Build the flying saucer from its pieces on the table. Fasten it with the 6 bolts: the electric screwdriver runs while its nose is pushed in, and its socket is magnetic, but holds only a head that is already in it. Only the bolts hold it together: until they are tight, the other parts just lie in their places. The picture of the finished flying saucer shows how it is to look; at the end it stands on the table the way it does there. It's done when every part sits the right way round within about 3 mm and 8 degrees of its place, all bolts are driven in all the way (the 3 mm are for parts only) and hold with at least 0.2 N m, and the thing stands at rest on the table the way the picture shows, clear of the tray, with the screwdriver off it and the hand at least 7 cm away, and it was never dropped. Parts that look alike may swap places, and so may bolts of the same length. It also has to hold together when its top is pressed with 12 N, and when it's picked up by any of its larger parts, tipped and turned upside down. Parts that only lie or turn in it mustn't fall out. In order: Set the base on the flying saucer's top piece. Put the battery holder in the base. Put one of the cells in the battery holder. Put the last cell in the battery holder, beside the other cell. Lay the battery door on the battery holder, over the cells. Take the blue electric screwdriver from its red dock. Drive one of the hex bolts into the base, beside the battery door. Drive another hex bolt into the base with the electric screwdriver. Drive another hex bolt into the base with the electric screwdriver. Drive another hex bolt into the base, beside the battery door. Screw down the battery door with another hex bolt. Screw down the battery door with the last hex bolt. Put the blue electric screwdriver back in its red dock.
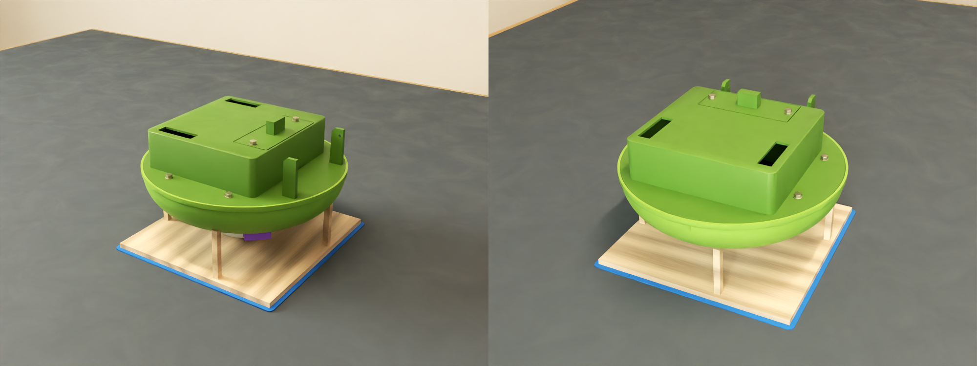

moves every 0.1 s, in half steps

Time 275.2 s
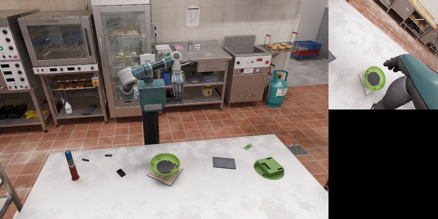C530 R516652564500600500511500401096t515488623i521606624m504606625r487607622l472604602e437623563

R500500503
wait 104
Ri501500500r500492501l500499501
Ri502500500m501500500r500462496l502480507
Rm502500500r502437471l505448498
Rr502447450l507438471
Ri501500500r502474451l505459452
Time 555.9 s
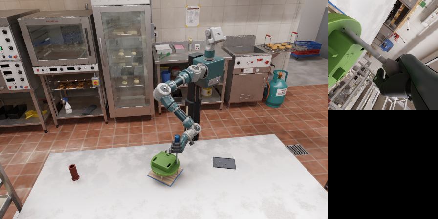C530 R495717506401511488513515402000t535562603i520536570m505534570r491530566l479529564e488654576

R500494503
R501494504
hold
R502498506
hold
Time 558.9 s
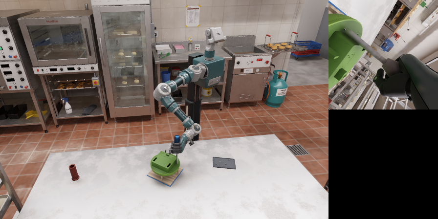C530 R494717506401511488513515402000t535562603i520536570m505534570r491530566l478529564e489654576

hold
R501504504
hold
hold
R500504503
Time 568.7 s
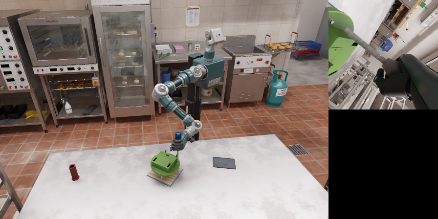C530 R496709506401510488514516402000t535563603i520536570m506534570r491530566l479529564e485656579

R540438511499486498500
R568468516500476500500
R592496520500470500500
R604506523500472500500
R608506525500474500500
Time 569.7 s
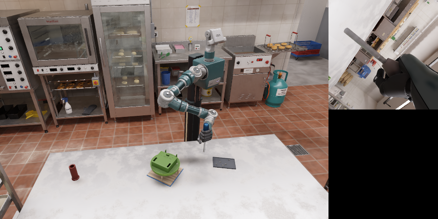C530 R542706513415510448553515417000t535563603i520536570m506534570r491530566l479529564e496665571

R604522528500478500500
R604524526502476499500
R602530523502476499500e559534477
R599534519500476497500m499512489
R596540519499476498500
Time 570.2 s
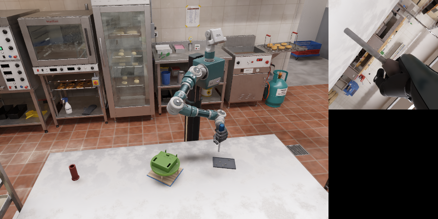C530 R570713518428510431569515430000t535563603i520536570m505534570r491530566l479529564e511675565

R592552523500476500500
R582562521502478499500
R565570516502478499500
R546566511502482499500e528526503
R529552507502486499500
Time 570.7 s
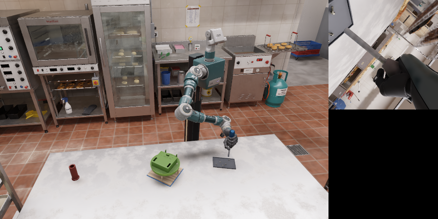C530 R589729522442510419581516444000t535563603i520536570m505534570r491530566l479529564e524686565

R515530503500492497500
R505512503
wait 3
Rm500513489
hold
R501498502503500500500r499514488
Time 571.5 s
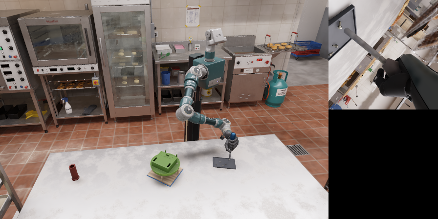C530 R592734522445510417583515447000t535563603i520536570m505534570r491530566l479529564e525688565

hold
hold
hold
hold
hold
Rr498514488
hold
Rm500513490
hold
hold
hold
hold
hold
hold
Rm500512489
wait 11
Rm499512489r498514489l501510482
R500500503
R497504503
R497508503502498499500
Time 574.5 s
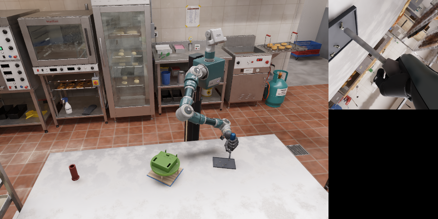C530 R592734522445511417583516447000t535563603i520536570m505534570r491530566l479529564e525688565

R497510503l500510482
R497508503500498500500
R497504503501494502500
R494500502503486500500m500513490
R487500500502474499500
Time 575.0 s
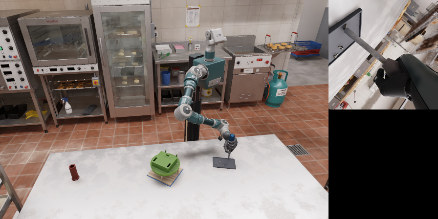C530 R591736521451511413587516453000t535563603i520536570m505534570r491530566l479529564e522687565

R482500500500466500500
R480498501500462500500
R483498501500462500500e442456509
R484498503500460500500
R484498503500460500500
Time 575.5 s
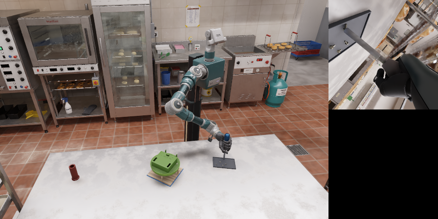C530 R587736521483511402598516485000t535563603i520536570m505534570r491530566l479529564e507677568

R483498504500460500500
R483498504500460500500
R484498506500460500500r498514488
R484498508500460500500m500512489
R484498508500462500500
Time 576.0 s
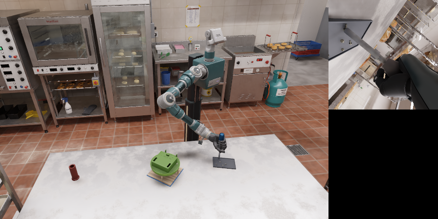C530 R584736522518510402597516519000t535563603i520536570m506534570r491530566l479529564e495668573

R484498508500466500500
R479498507500476500500l500510483
R478498508500486500500
R479500507500492500500
R487500506500490500500i502510485m499512489
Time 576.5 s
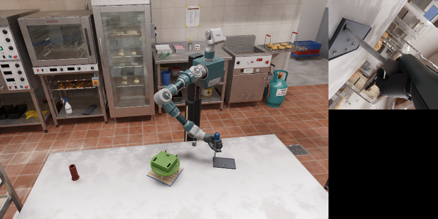C530 R580736523533510406593516534000t535563603i520536570m506534570r491530566l479529564e490664576

R495500507500484500500r499514488
R502500506500482500500
R504498505501486502500
R503496503500492503500
R503492503
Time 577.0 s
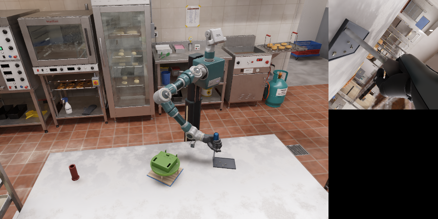C530 R581736524544511411588516545000t535563603i520536570m505534570r491530566l479529564e489662577

R503488503i501509485
R503482500501502502500
R506482495505508506500
R508492488510516512500
R512502483514524517500m500512489
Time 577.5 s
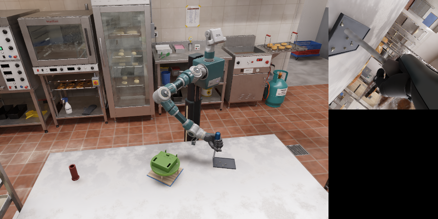C530 R581734522535517408590519538000t535563603i520536570m505534570r491530566l479529564e488661577

R510508481517526520500
R510508481518528522500
R508508481518528522500e525496477
R506510482519528523500
R503510482519528523500i500510485r498513488
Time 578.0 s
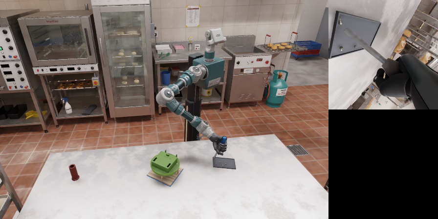C530 R582738515507535407592533519000t535563603i520536570m506534570r491530566l479529564e493661572

R502514483519528523500l499510483
R500516484518530522500
R499516486518530522500
R499516486518528522500
R496514483518528522500
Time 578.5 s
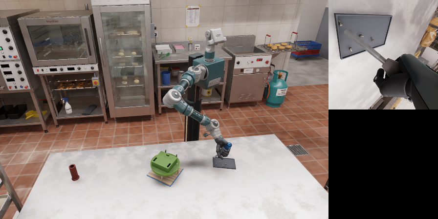C530 R581743511477547415587549503000t535563603i519536570m506534570r491530566l478529564e504660565

R494516484519530520500
R494516487519530520500
R493516488518528522500l500510484
R493514488517528520500
R490514488517530520500i501509485
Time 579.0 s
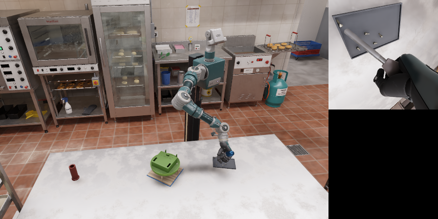C530 R577748507447551432575565490000t535563603i519536570m506534570r491530566l478529564e518661558

R488514489517530520500
R487514490517528520500
R486514493517528520500
R485512494517528520500
R485512497517528520500l501510483
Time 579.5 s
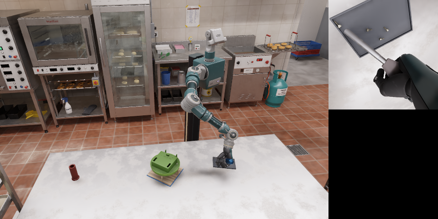C530 R573752505425547454559579484000t535563603i520536570m506534570r491530566l478529564e533663555

R484514500517528520500
R483514501517528520500
R482512500517528520500
R480510501515526519500
R484508503513520515500l500510484
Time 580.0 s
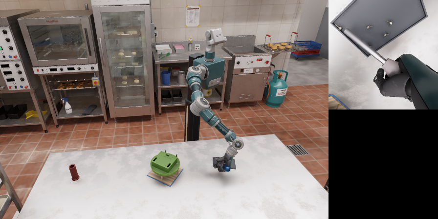C530 R567756505408535484537591485000t535563603i520536570m506534570r491530566l479529564e547670555

R488504505508514509500r498514489
hold
R497496503500502500500
hold
hold
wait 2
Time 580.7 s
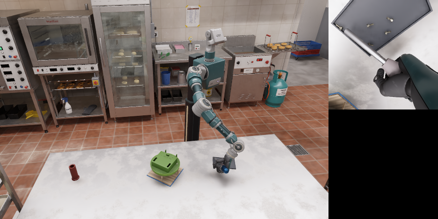C530 R566757505406532489534593486000t535563603i520536570m506534570r491530566l479529564e551672556

hold
Rm500513490
hold
hold
hold
Ri502509484
Rr499513488
hold
Rm499512489
hold
hold
Ri501509485
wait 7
Rl499510484
Ri500509484
hold
hold
hold
Rl500510484
Rm500512490r498514489
hold
hold
R501500504497498497500i501510485
R500504503497492497500e500496500
R497506503497490497500
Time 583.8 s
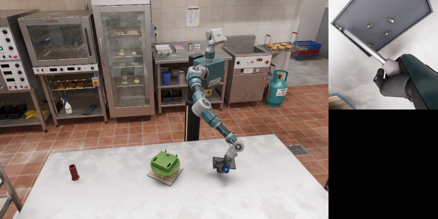C530 R566757505406533486535593486000t535563603i520536570m505534570r491530566l478529564e550672556

R500508503
R497510505l501510484
R495506507r498513488
R493504511
R496502514
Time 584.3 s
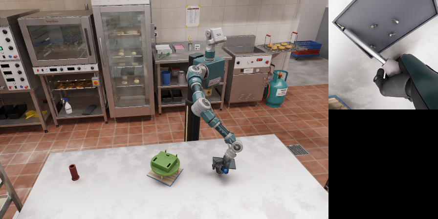C530 R565759506407534485536592487000t535563603i519536570m505534570r491530566l479529564e549672556

R497502515l500510484
R497502513
R496504511
R496504511
R497506513494496502500
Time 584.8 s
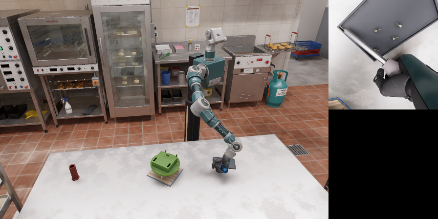C530 R565760508407535486537592487000t535563603i519536570m505534570r491530566l479529564e548672556

R500504510494492502500i502510485
R505504509494490502500r499514488
R505502506494488502500m500512489
R505504506494486502500
R507502505494486502500l500510483
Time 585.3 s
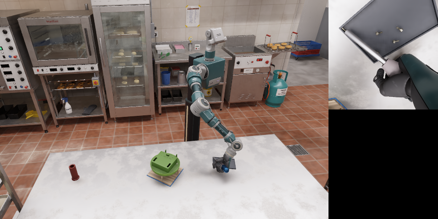C530 R567760509408535481538592490000t535562603i520535570m505534570r491530566l479529564e548672556

R507502505494486502500
R507504505494486502500
R505504506494488502500
hold
hold
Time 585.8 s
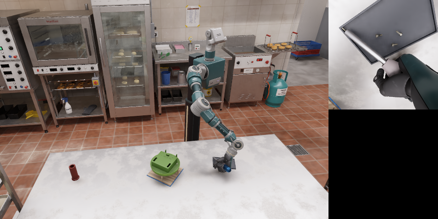C530 R569760508410535474538592492000t536562603i520535570m506534570r491530566l479529564e548671556

Ri501510486
hold
R497502505m500513490
R498496501
R500492497
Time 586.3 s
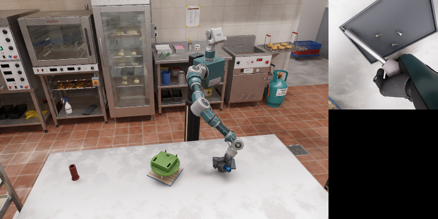C530 R569760508410535474538592492000t535562603i520536570m506534570r491530566l479529564e548671556

R503488495
R505484491
R510480490496496501500
R515478490
R520476489
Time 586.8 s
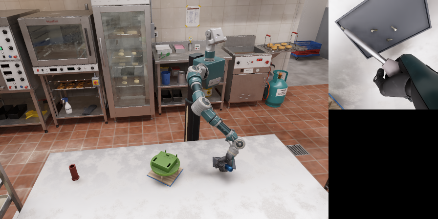C530 R570756505410533472537593491000t535563603i520536570m506534570r491530566l479529564e550670555

R517478489
R509486495
Rm500512489l500510482
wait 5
Rl500510483
hold
Rr498514489
Rm499512490
hold
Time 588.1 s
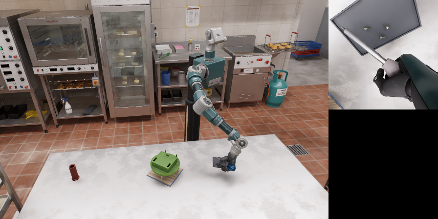C530 R573754503410533471537593491000t535563603i520536570m506534570r491530566l479529564e552669555

hold
Ri500510485
hold
hold
Rm500512489
Ri501510485
hold
hold
hold
hold
Rr499513488
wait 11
R498492504
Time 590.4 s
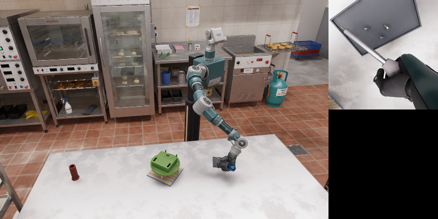C530 R573754503410533471537593491000t535563603i520536570m505534570r491530565l479529564e552669555

R493474504496500498500
R483450501492500496500e465464490
R472422500486502496500
R460406499482502494500
R449402498479502494500m500513490
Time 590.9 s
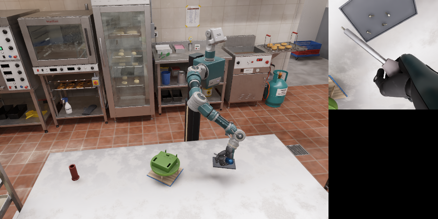C530 R567740503411532469539590482000t535563603i520536570m505534570r491530565l479529564e540659553

R438406497478502492500
R428416497476502493500
R422424500476502493500e408462524
R415432500478502495500r498514489
R412438500476502493500
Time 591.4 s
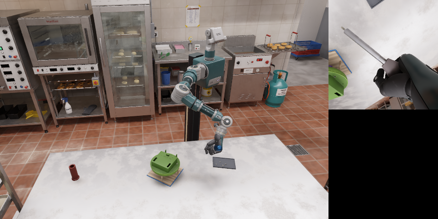C530 R548719501412531463544582464000t535563603i520536570m506534570r491530566l479529564e514648559

R404446504475502495500
R402450503474504493500
R399456503475504495500
R399458503475502495500i502510485m499512489e411514574
R397464504474500493500
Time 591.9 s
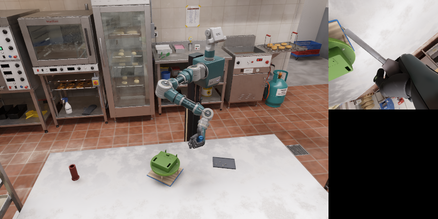C530 R522707501413526458547569445000t535563603i520536570m506534570r491530566l479529564e489648575

R394468504474502493500e421522586
R393470505474502493500
R393474505474502493500e439522592
R394478507472502492500
R396484506472502492500i501510485e458520587
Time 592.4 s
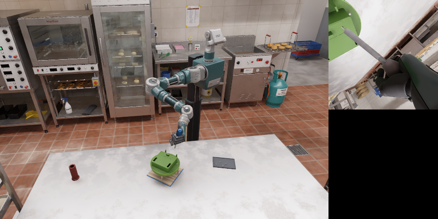C530 R497700501414522455550553431000t536563603i520536570m505534570r491530566l479529564e472653598

R393490508471500493500
R391498509471500493500
R388506515470502491500e477528579
R395512517467502491500r498513488
R414530522470502491500
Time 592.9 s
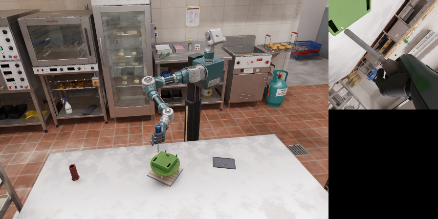C530 R469699503414515451551529419000t535563603i520536570m505534570r491530566l479529564e464659619

R441546520476500493500e503558544
R475556513486498496500
R497554505
R506540501m500513490
R506524501
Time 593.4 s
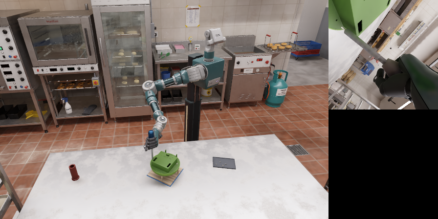C530 R458713506415511449552515416000t535563603i520536570m505534570r491530565l479529564e466670624

R504510502r499514489
hold
R501496502i500510485
hold
hold
hold
hold
hold
Rl501510484
hold
Ri501510485
hold
hold
hold
Rl500510484
hold
hold
hold
Rr498513489
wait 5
R501498502
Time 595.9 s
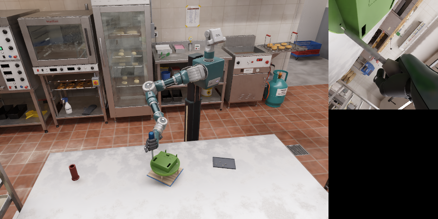C530 R458714506415511449552515416000t535563603i520536570m505534570r491530566l479529564e466671624

R503500500
R504502499l499510484
R504502499
R503502500
R503502500
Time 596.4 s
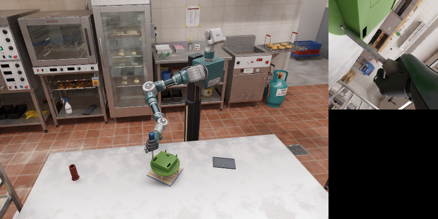C530 R459715505415511449552515416000t535563603i520536570m505534570r491530566l478529564e466671623

Rl500510484
R501500502
R501500502
R501502502
hold
hold
